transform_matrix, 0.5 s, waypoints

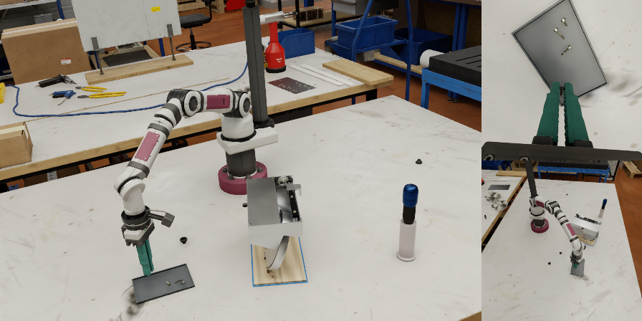R 361 -405 45, 1 -1 -100, 79 -61 1, 6. Camera 1382 -471 818, -85 29 -45, 37 92 -10
matrix: 0.612 0.791 0.007 0.361 0.791 -0.612 -0.008 -0.405 -0.002 0.011 -1.000 0.045; gripper: 0.006

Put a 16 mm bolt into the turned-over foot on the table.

matrix: 0.371 0.929 0.001 0.267 0.929 -0.371 -0.004 -0.436 -0.003 0.003 -1.000 0.043; gripper: 0.000
